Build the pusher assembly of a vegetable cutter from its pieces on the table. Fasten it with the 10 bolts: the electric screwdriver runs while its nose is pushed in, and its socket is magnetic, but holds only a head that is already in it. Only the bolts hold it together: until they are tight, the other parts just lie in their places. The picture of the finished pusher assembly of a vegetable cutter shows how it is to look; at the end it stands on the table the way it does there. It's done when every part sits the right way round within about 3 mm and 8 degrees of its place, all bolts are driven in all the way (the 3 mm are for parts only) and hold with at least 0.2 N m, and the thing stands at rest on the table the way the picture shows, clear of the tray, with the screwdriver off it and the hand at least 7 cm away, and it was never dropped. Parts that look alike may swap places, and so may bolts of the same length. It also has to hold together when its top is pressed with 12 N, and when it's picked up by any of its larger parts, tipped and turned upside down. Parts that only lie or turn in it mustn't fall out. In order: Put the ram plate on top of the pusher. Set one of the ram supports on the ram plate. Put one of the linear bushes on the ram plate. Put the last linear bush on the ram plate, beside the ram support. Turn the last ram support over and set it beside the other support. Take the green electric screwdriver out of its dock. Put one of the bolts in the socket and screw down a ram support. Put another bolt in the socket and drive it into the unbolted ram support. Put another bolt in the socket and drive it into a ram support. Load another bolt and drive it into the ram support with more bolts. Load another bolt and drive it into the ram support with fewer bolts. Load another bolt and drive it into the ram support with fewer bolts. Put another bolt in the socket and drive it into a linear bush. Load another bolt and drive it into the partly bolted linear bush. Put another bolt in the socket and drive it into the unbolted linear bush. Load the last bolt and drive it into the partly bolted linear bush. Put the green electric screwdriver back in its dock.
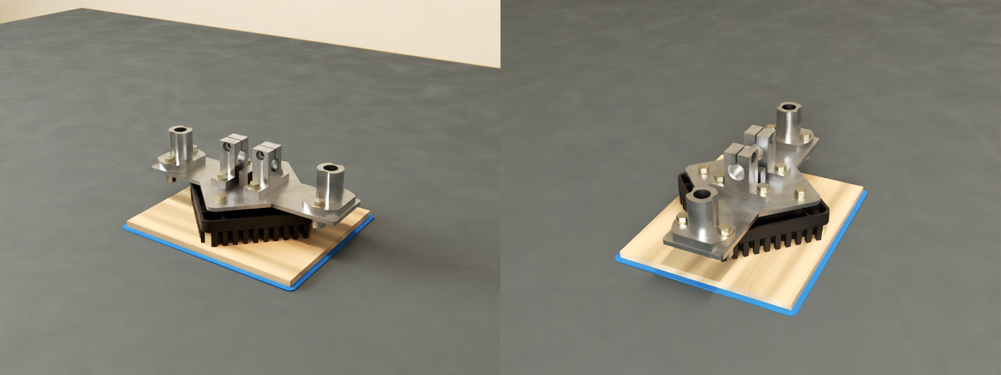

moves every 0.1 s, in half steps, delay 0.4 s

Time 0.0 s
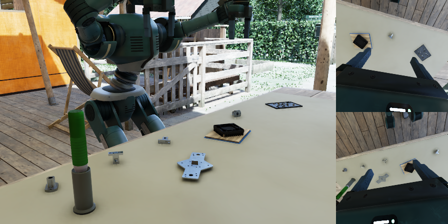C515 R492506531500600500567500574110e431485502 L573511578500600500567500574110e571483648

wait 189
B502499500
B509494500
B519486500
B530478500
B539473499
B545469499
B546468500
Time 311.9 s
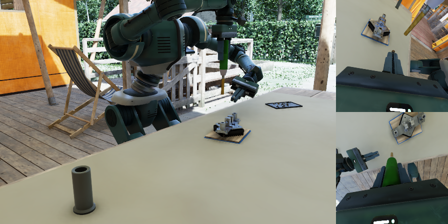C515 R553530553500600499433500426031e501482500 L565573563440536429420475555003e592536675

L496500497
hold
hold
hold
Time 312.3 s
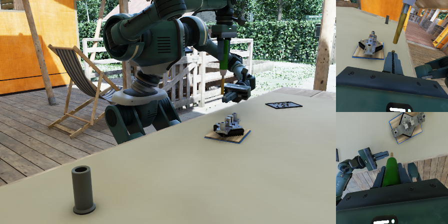C515 R553530553500600500433500426031e501482500 L556571556437519425423498564003e588547671

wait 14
R505502504
R507504510
R510506515
R511504517
R509504513
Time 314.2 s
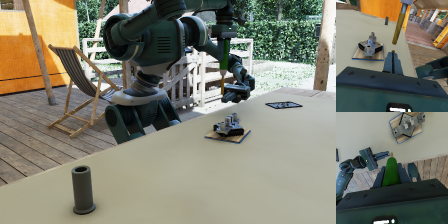C515 R553530553500600500433500426031e501482500 L556572556437518425423499564003e587547671

R505504509 L500498500
R502504504
R500504500
R500502500
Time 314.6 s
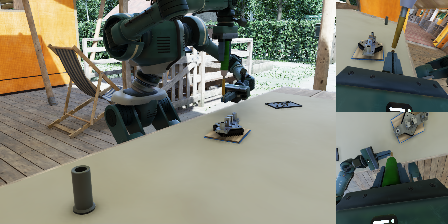C515 R555531556500600500433500426031e504482502 L556572556437518425423499564003e587547671

R502502499500494500500
R502502499500460500500
R501500497500418500500
R499500498500396500500
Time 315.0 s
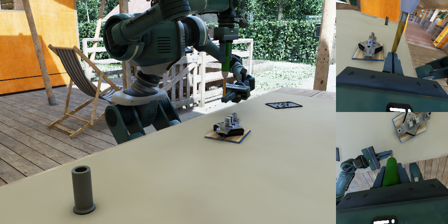C515 R556532557500600500433500426031e505483503 L556571556437518425423499564003e588547671

R500500500499392498500
R500502500499392498500
R499502498500400500500
R499502498500470500500 L500498500498500501500
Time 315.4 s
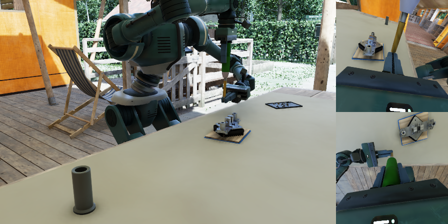C515 R556532557500600500458500409031e505485502 L556572556437519425423499564003e588547671

R498502501500554500500
R499502503500600500500
R499502503500610500500
R502504504500608500500
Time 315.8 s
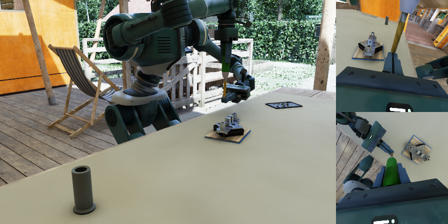C515 R556533557500600500533500406031e506489501 L556572556437519425423499564003e588547671

R500504504500604500500e495476507
R499502503500570500500
hold
R500502500
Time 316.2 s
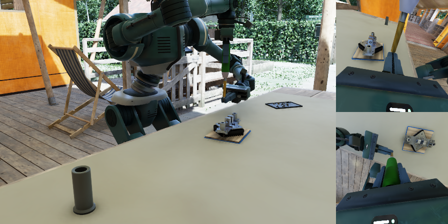C515 R556533557500600499478500403031e505486502 L556572556437518425423500564003e587548671

hold
hold
R500504500502480499500
R501502497502438499500
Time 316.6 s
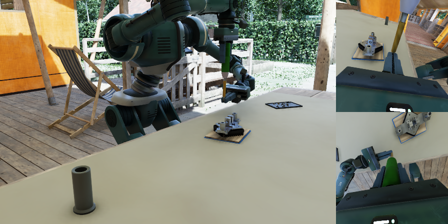C515 R556533557500600499433499426031e505482503 L556572556437518425423500564003e588548671

R503500496500404500500
R501500497500390500500
R500502500500388500500
R499504498499388498500
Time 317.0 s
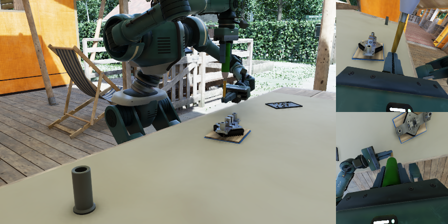C515 R556533557500600499437499423031e505483503 L556572556437518425423500564003e588548671

R498504496499388498500
R500502496500388500500
R502502495500428500500
R503502496500512500500
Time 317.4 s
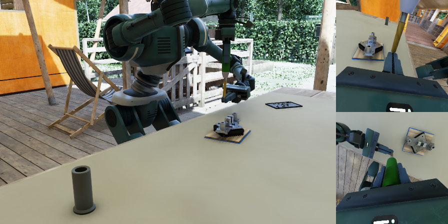C515 R556532557500600500505500400031e506487502 L556572556437518425423500564003e588548671

R500502500499580498500
R499502503497606499500
R499502503497608499500
R499502503499610498500
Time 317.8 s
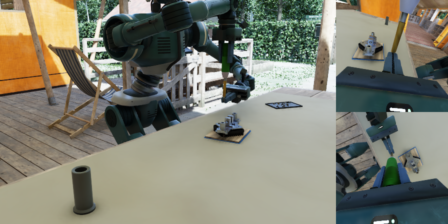C515 R556533556500600501568501427031e506491501 L556572556437518425423499564003e588548671

R499504503499610498500
R500504504500608500500
R502504504500588500500
R501502502502548499500
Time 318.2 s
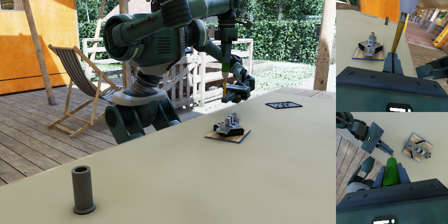C515 R556533557500600500508500400031e506488502 L556572556437518425423499564003e588548671

hold
hold
hold
hold
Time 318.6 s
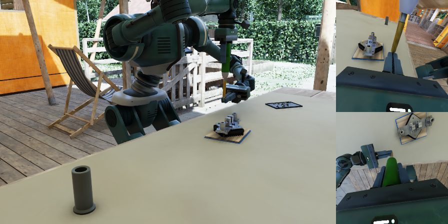C515 R556533557499600499438499422031e505484503 L556572556437518425423500564002e588548671

hold
R498500501
R498494501
R496488497
R496486493
R495486489 L498502501
R492488488
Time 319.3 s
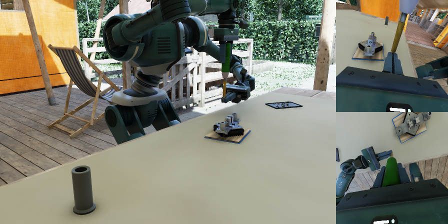C515 R556533557500600500433500426031e505483503 L556572556437518425423500564003e588548671

R490490489
R493494490 L500502500
R496496493
R498498496
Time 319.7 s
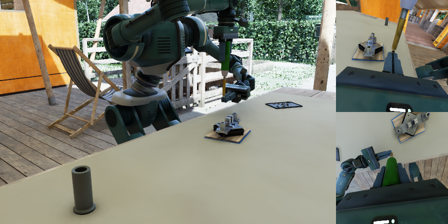C515 R555531556500600500433500426031e503483502 L556571556437518425423500564003e587548671

hold
hold
hold
hold
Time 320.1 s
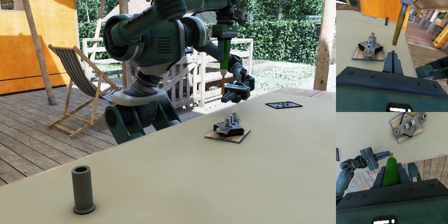C515 R554529554500600500433500426031e502482500 L555571556437518425423499564003e587548671

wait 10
R501498502
R504500507
R505504511
R508506512
R508506512
R507506510
R505506506
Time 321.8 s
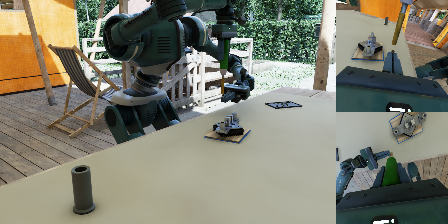C515 R554530554500600500433500426031e502482500 L555571556437518425423499564003e587548671

R502506504
R500504500
R498504501
R499502498498488501500
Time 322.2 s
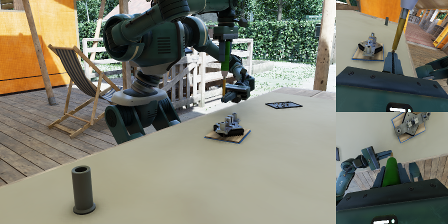C515 R555531557500600500433500426031e504483502 L555571556437518425423499564003e587548671

R501502497498448501500
R500502496500410500500
R501502497500394500500
R502502499499390498500e503516496
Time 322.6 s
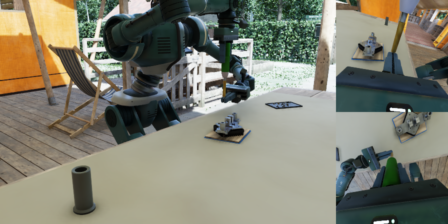C515 R556533557500600500433500426031e504484502 L555572556437518425423499564003e587548671

R502500499499390498500
R502498499501416497500
R501498497501498497500
R500498500499572498500
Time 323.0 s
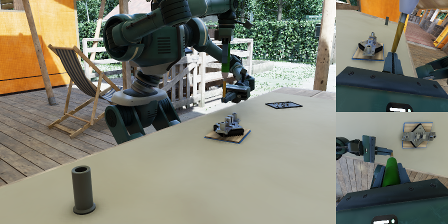C515 R556533556499600500482500402031e505487502 L556571556437518425423499564003e588548671

R501498502499604498500
R500498504499610498500
R499500503499610498500
R499500503499596498500
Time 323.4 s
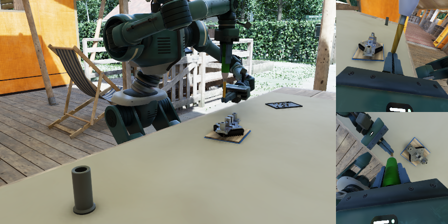C515 R556533556500600500529500404031e506489501 L556571556437518425423499564003e588548671

R501500502500556500500
hold
R500498500500502500500
hold
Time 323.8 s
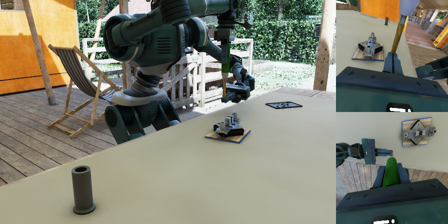C515 R556533557500600500454500411031e505485502 L555571556437518425423499564002e588548671

hold
hold
hold
hold
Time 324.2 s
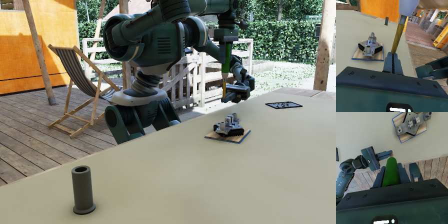C515 R556533557500600500433500425031e505484502 L555571556437518425423499564003e588548671

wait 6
L500500500500500500515
L500500500500500500508
hold
hold
L501500502
R500496500 L505500506
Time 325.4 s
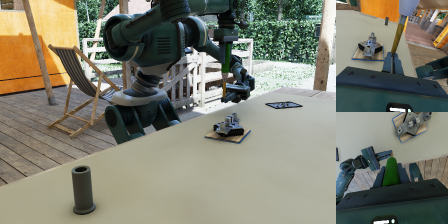C515 R556533557500600500433500425031e504484502 L555571556437518425423499564010e588548671

R502494495 L514500515501502497500
R503492483 L524500524501502493500
R504494469 L538502534501502484500
R507498452 L555504546503504471500e511448530
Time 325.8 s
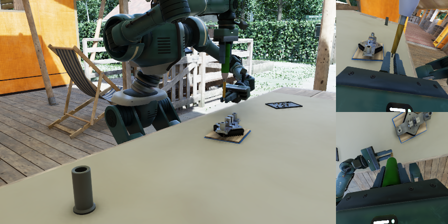C515 R556533557500600500433500425031e505484502 L556571556437518425423500564011e588548671

R511500438 L570508554505508461500
R514498426 L581506557507512456500
R511498420 L586506559507514452500
R508500415 L586506559508516451500
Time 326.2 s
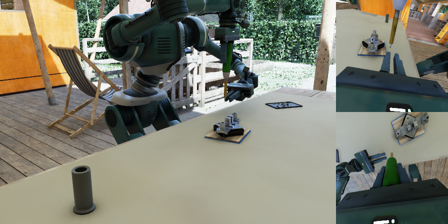C515 R556532552500600500433500425031e503484501 L562572562437524426425505565011e588544675

R508502415 L584508558509520452500
R510504414 L587510556509522452500
R511508420 L588510558509524452500
R508514433 L588508563513526455500
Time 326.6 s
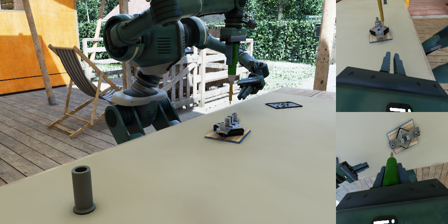C515 R559533536500600500433500425031e498486495 L579573575443547433436526572011e590532681

R506518450 L587506564514528457500
R503522467 L586506562514528457500
R503522483 L586506557515530459500
R502518495 L587506556517532460500
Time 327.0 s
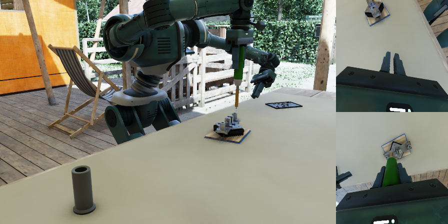C515 R561534519500600500433500425031e492489491 L598575587454570445460539583011e590525684

R502510499 L590506557519532463500
L589508560520534465500e513496482
L589512560521534467500
R498498501 L589516560522534468500
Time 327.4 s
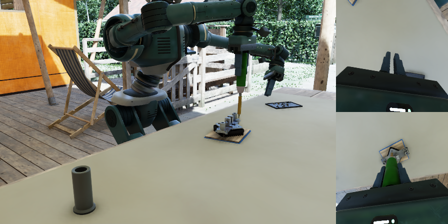C515 R562539513500600500433500425031e491492489 L616576600468587463491537593011e591523683

L582520555524534472500
L574522548521530476500
L558522538518524482500
L541516526513518486500
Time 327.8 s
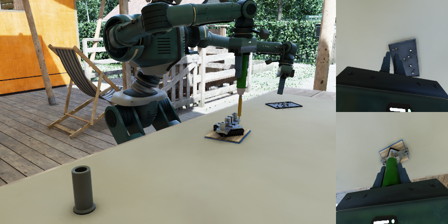C515 R562540513500600500433500425031e491493489 L636578613484597482522521595011e594522680

L523510515507510492500
L509504504503504496500
hold
hold
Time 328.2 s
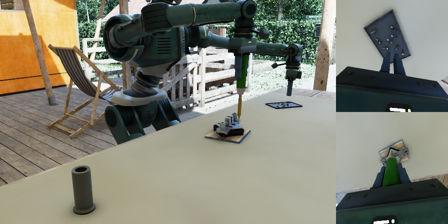C515 R562540513500600500433500425031e491493489 L650582623497600498543503590011e596524675

hold
hold
hold
hold
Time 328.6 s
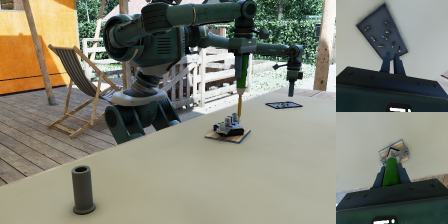C515 R562540513500600500433500425031e491493489 L652583624500600501546500589011e596524674

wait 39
R500500500 L498502501
R500504500 L496506500
R500508500 L494508501
R503508501 L495510503
R503508501 L495510503
R501510502e500496500 L495510503500502500500
R498510501 L496508502
R499506498 L496508505
